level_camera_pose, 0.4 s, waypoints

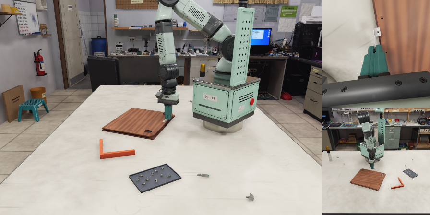R 38 438 1122, 0 100 1, -94 0 35, 2. Camera 487, 0 33 94, 100 -1 0
R509610531500600501406500535002

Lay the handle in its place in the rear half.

R511610526500600501406500535000
